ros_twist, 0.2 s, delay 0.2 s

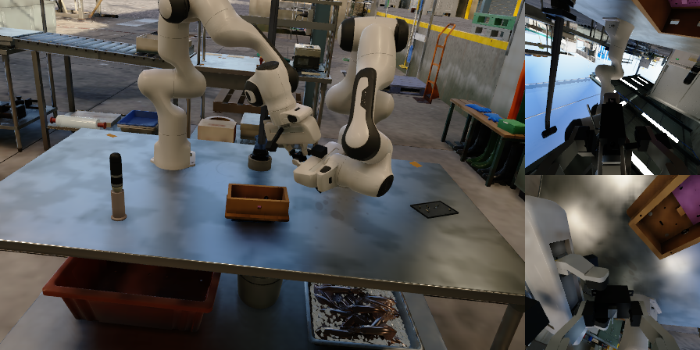R 425 128 1003, 0 42 -91, -66 -68 -32, 36. L 436 146 992, -62 -79 -2, 76 -59 -28, 50. Camera 1668 50 1460, -91 -2 -40, -6 99 9

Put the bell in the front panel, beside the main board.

right_twist: {linear: {x: 0.000, y: 0.000, z: 0.000}, angular: {x: 0.00, y: 0.00, z: 0.00}}
right_gripper: {position: 0.001}
left_twist: {linear: {x: 0.042, y: 0.078, z: -0.006}, angular: {x: 0.06, y: 0.02, z: 0.02}}
left_gripper: {position: 0.050}
